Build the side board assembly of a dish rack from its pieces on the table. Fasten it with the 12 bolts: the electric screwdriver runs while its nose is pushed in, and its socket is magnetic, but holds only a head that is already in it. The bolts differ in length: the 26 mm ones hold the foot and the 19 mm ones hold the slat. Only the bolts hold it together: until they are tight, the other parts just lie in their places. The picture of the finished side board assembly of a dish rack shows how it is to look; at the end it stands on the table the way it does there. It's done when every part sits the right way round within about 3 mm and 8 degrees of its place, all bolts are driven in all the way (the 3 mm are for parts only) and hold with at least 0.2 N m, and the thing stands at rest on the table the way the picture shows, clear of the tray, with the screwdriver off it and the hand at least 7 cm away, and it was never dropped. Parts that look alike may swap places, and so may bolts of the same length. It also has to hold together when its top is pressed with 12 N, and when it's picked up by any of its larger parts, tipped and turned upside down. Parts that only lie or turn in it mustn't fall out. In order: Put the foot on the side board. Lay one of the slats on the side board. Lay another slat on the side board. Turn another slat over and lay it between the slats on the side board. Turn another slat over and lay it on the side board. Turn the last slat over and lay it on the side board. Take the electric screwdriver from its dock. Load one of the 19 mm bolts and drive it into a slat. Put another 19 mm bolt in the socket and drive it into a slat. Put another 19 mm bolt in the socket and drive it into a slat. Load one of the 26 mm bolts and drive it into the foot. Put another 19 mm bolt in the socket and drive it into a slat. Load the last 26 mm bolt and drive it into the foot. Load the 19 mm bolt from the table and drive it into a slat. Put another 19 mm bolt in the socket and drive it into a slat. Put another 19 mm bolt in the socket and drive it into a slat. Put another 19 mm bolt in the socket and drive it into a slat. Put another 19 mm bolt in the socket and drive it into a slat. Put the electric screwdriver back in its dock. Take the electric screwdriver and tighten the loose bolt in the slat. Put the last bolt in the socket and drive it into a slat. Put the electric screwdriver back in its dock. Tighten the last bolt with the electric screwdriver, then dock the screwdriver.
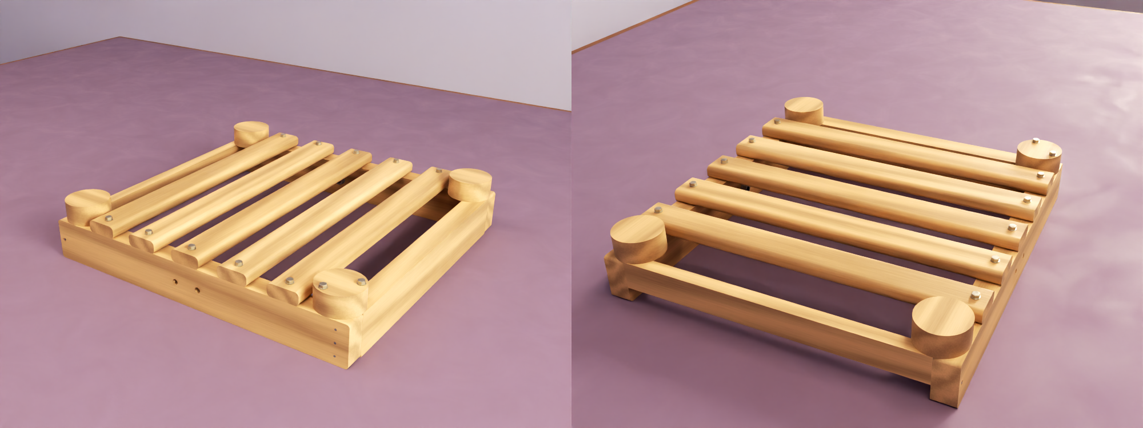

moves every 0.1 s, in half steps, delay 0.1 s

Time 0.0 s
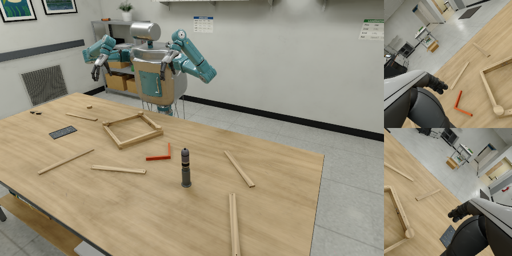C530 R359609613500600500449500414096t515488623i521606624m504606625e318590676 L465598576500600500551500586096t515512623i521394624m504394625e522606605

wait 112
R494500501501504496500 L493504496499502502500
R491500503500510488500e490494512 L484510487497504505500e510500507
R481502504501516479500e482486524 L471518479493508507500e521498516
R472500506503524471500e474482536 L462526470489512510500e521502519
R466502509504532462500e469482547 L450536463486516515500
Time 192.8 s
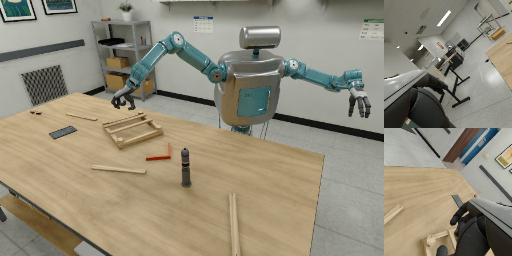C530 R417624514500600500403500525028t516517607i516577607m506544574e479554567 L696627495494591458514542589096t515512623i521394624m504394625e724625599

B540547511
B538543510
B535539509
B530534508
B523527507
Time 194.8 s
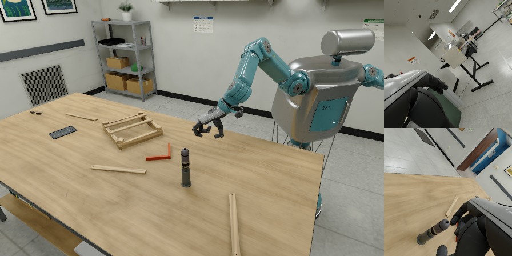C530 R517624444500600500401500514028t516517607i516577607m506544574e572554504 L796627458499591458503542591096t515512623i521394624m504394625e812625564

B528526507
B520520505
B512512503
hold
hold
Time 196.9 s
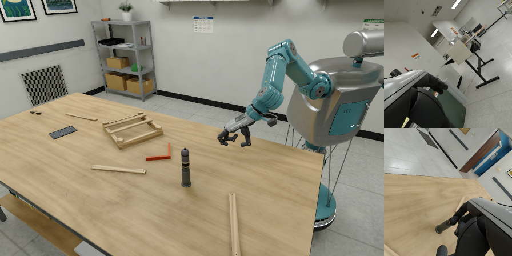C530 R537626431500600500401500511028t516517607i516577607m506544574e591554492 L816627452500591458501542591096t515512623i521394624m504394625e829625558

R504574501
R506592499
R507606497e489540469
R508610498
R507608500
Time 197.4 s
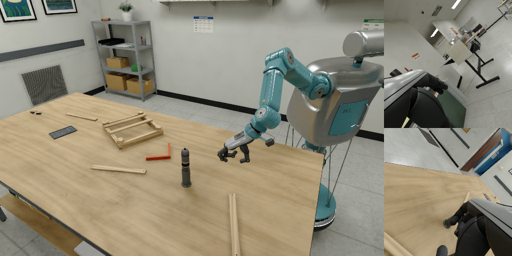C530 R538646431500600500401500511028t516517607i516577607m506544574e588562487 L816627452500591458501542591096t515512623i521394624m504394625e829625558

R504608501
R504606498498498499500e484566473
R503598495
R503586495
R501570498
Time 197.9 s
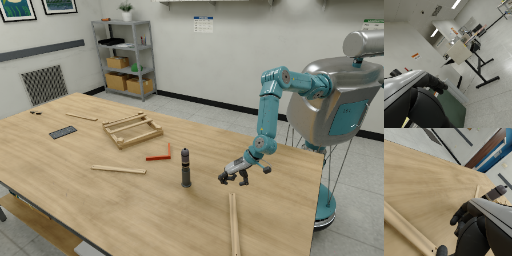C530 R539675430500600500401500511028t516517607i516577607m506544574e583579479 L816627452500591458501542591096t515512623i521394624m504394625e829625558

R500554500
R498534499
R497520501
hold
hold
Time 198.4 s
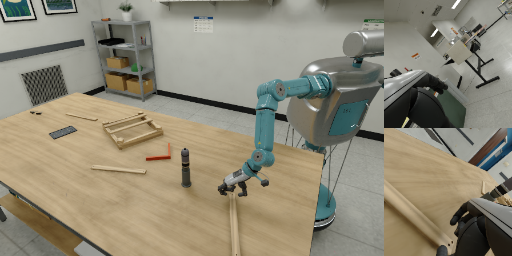C530 R539687430500600500401500511028t516517607i516577607m506544574e581590479 L816627452500591458501542591096t515512623i521394624m504394625e829625558

hold
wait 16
Rt500501500
R501504498t500503500i500498500
R501506498502498501500t500505499i500495499m500500497
R501508498t501508498i501492498e504504493
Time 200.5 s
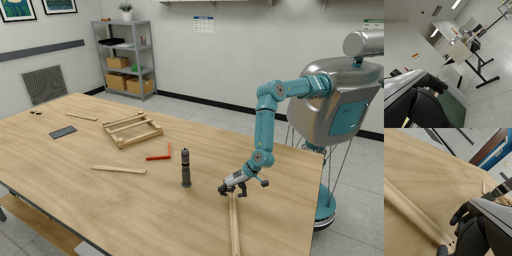C530 R539688430500600500401500510026t516519606i516576607m506544574e581590479 L816627452500591458501542591096t515512623i521394624m504394625e829625558

R500510500t501507498i501493498m500500497
R500510500t501506499i501495499m500500497
R500510500t500496501i499504502m500500503
R500512500
R500512500
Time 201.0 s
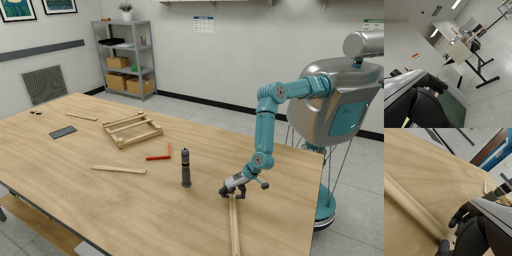C530 R539691430500600500400500509018t517524605i517571607m507544572e581592478 L816627452500591458501542591096t515512623i521394624m504394625e829625558

R500512500
R500512500
R500512500
R500512500
R500512500
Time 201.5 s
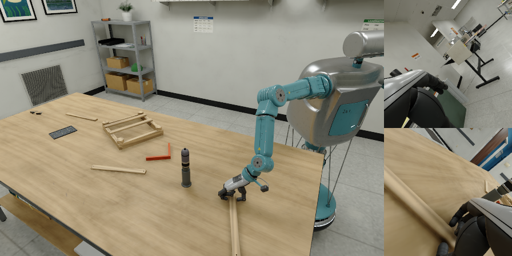C530 R539694430500600501400499510022t517521606i517573607m506544574e581595477 L816627452500591458501542591096t515512623i521394624m504394625e829625558

R500498500
Rt500499501
R500500500i500500501
hold
hold
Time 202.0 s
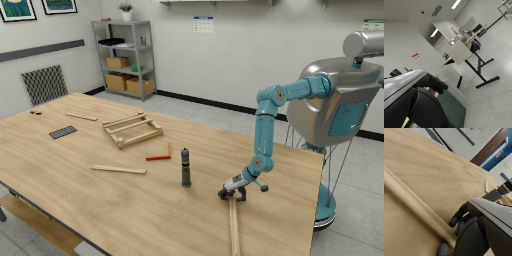C530 R539693430500600500400500510023t517520606i517573607m506544574e581595477 L816627452500591458501542591096t515512623i521394624m504394625e829625558

hold
R501502498t500501500i500499500
Rt500504499i500497499m500500499
Rt500506499i501494499m500500497
Rt500508498i501493498
Rt500507499i501494499m500500497
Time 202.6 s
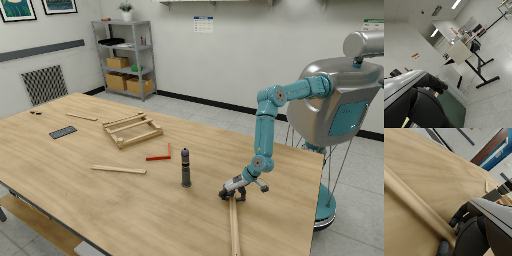C530 R539694430500600500400500510017t517524606i517569606m507544572e581595477 L816627452500591458501542591096t515512623i521394624m504394625e829625558

Rt501506499i501495499m500500497
Ri501495499m500500497
Rt501505499i501494499m500500497
Rt501506498i501493498m500500497
Rt501507498m500500497
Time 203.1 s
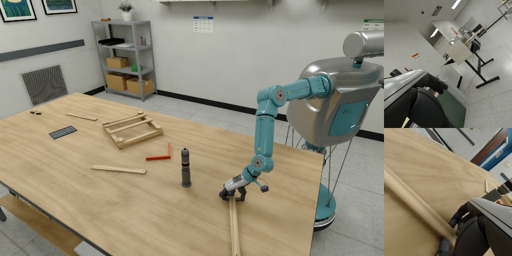C530 R539694430500600500400500510013t517527606i518566607m507544567e581595477 L816627452500591458501542591096t515512623i521394624m504394625e829625558

Ri501493498m500500497
Rm500500497
Rm500501498
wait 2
Ri501492497
R500500500
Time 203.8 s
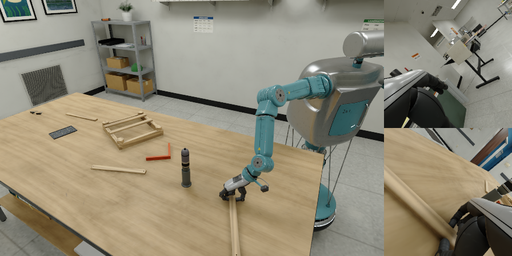C530 R539694430500600500400500510013t517528606i518566607m507545563e581595477 L816627452500591458501542591096t515512623i521394624m504394625e829625558

R503500507
R508498517
R518498531t500507498
R524498540
R528498545
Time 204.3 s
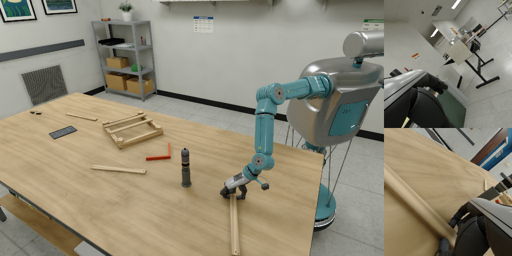C530 R541693433500600500400500509013t518528606i517566607m507545563e580593479 L816627452500591458501542591096t515512623i521394624m504394625e829625558

R526500548
R525500550
R526502548t500506498i501494498
R523502539t500502499i500498499
R516502527t500499500i500501500
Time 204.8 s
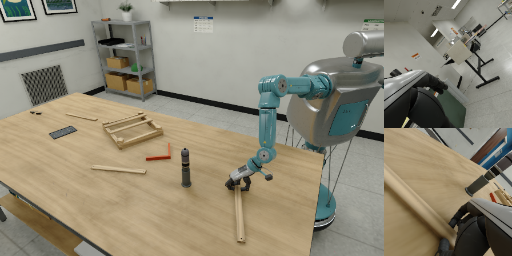C530 R548693446500600500400500509013t517528606i517566607m507545563e582583479 L816627452500591458501542591096t515512623i521394624m504394625e829625558

R507500514i500501500
R504500505t500498500i500501500
Rt500497500i500502499
Rt499494500i499505500m500500501
Rt498492501i499508500m500499505
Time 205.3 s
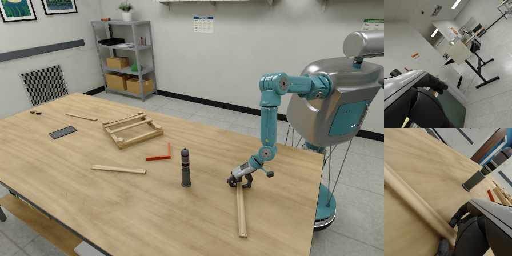C530 R550693449500600500400500510017t518525606i517569607m507545563e583581479 L816627452500591458501542591096t515512623i521394624m504394625e829625558

Rt498494500i499506500m500498507
Rt499497500m500499507
Rt500499500m500500506
R500492500
R500482500
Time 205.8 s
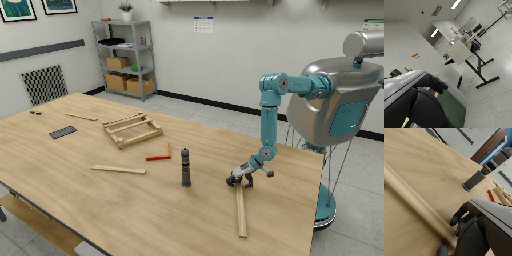C530 R550693449500600500400500510027t516518607i516576607m507543572e583581479 L816627452500591458501542591096t515512623i521394624m504394625e829625558

R500462500m500500501e519460493
R501446503
R502448501
R502464501
R500480500
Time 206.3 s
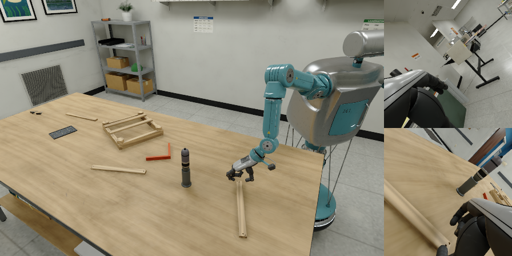C530 R551683449500600500400500509027t516517607i516576607m507543574e587572479 L816627452500591458501542591096t515512623i521394624m504394625e829625558

hold
hold
hold
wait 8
R498498492
R498496482t500499500i500501500
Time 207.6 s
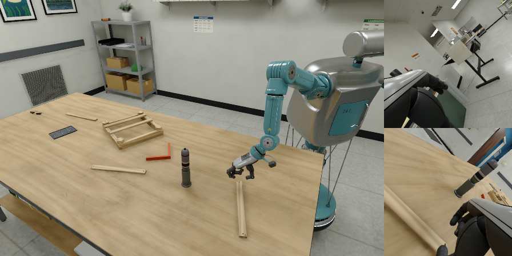C530 R551681449500600500400500510027t516517607i516576607m507543574e588569479 L816627452500591458501542591096t515512623i521394624m504394625e829625558

R498492467
R496490452e505510489
R496488433
R496490418
R496496418
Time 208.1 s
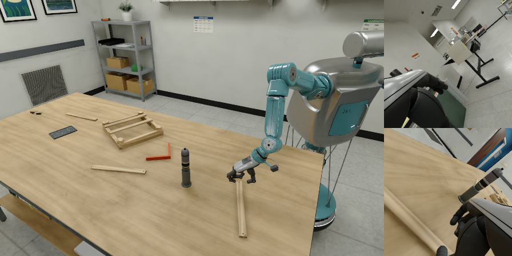C530 R550679439500600500400500510029t516517607i516577607m507543574e588572477 L816627452500591458501542591096t515512623i521394624m504394625e829625558

R493506426498500499500
R493518441e503546473
R496530459
R497536479
R497538493
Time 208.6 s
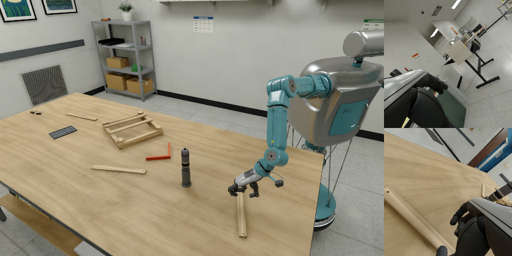C530 R548682421500600500400500510029t516517607i516577607m507543574e588584471 L816627452500591458501542591096t515512623i521394624m504394625e829625558

R498530496
R498522499
R500512500
hold
hold
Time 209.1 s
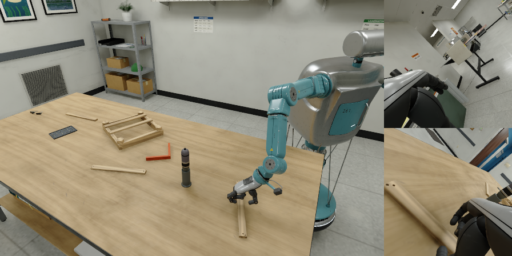C530 R548689420500600500400500510029t516517607i516577607m507543574e589590468 L816627452500591458501542591096t515512623i521394624m504394625e829625558

R500500500
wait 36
R499500497
R496502488500502500500
R491502477500504500500
R488502471499504502500
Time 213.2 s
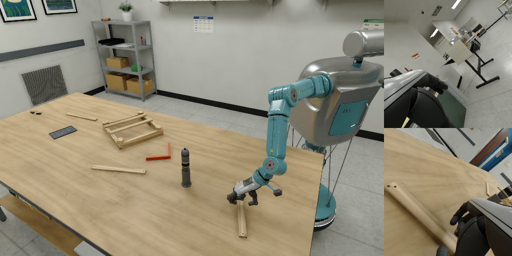C530 R547689419500600500401500511029t516517607i516577607m507543574e589591468 L816627452500591458501542591096t515512623i521394624m504394625e829625558

R489502473499504502500
R494502484
hold
hold
hold
hold
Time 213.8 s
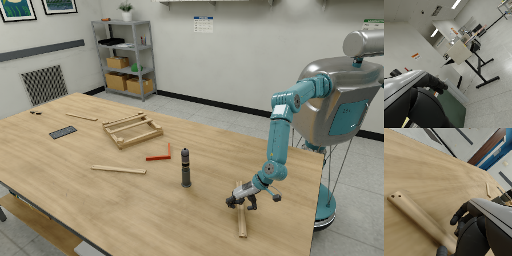C530 R545689414500600500401500513029t516517607i516577607m507543574e592596465 L816627452500591458501542591096t515512623i521394624m504394625e829625558

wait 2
Rt500501500i500499501
R500502500t500502500i500499500
R500506500501502498500t500505499i500496499m500500498
R500510500t501507498i501493498m500500497
R500510500t501508498i501492498m500500497
R500510500t501506499i501494499m500500497
R500512500t500497501i499503502m500500503
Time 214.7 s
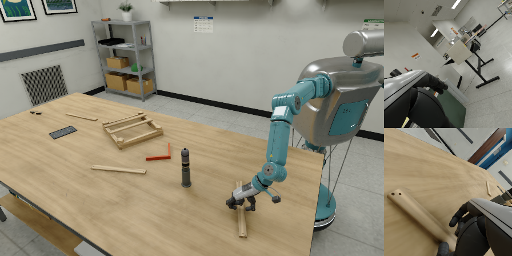C530 R545691415500600500401500514018t517524605i517570606m507543571e593597464 L816627452500591458501542591096t515512623i521394624m504394625e829625558

R500512500i499505502
R500512500
R500512500
R500512500e513504487
R500500500e499498502
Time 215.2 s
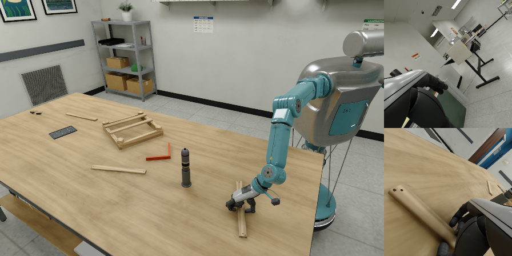C530 R545694415500600500401500514022t517521606i517573607m507543574e593600463 L816627452500591458501542591096t515512623i521394624m504394625e829625558

R500498500t500499501
hold
hold
Ri500501501
hold
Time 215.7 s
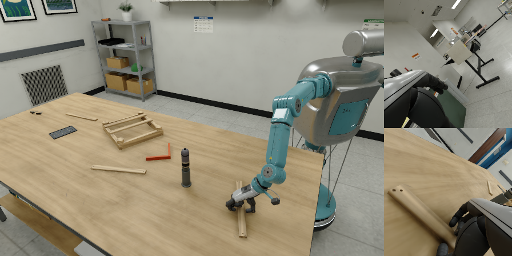C530 R545693415500600500401500514023t517520607i517573607m507543574e593599463 L816627452500591458501542591096t515512623i521394624m504394625e829625558

Rt500501500i500499500
Rt500504499i500497499m500500499
Rt501507499i501495499m500500497
Rt500508498i501493498
Rt501507498i501494498m500500497
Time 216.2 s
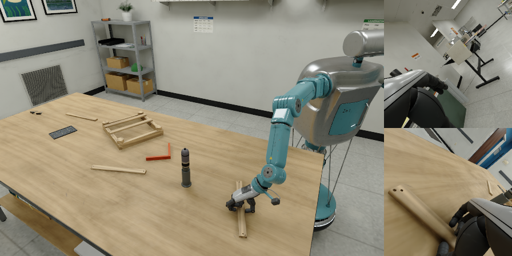C530 R545694415500600500401500514018t517524606i517571607m507543573e593599463 L816627452500591458501542591096t515512623i521394624m504394625e829625558

Rt500505499i500495499m500500497
R500500500t501505499i501495499m500500497
Ri501494499m500500497
Rt501506498i501493498m500500497
Rt500507498m500500497
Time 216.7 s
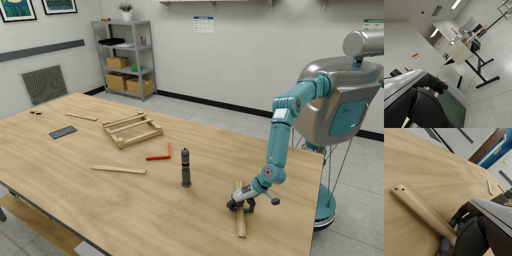C530 R545694415500600500401500514013t517528606i518567606m507544568e593599463 L816627452500591458501542591096t515512623i521394624m504394625e829625558

Ri501493498m500500497
hold
Rm500501498
hold
Rm500501499
hold
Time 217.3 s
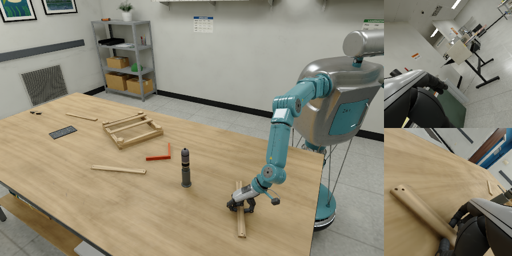C530 R545694415500600500401500514013t517528606i517567607m507545563e593599463 L816627452500591458501542591096t515512623i521394624m504394625e829625558

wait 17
Li501500500
Li502500500m501500500
Li502500500m502500500
hold
hold
hold
hold
Ri501492497
hold
hold
hold
hold
hold
hold
hold
hold
hold
hold
hold
R500500500 L496498499501498503500t500496501i500507501m500505500
R500496500 L487496498499496509500
R500486500 L472490496500494519500t500492501i501510501m500509500
R500470500 L455484492500490529500t500488500i501511500m500512500
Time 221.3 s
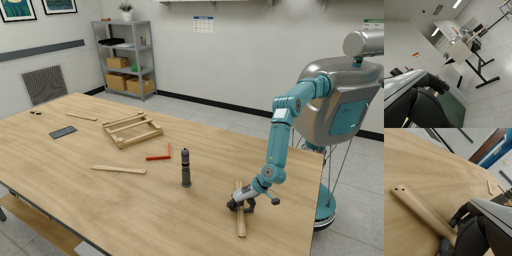C530 R545693415500600500401500514013t517528606i517567607m507545563e593599463 L814627452498590457499543591095t515509624i523401625m506398625e829625558

R499454502 L439480491501484539500t500488500i500511500m500512500
R501440503 L425478487502480549500t500489500i500511500m500512500
R512430503502496497500 L416478486505480554500t500488500i500511500m500512500
R530430505504492491500 L412478485507480555500t500487500i500511500m500512500
R549434506504488486500e483446537 L411480487507480555500t500489500i500505500m500507500
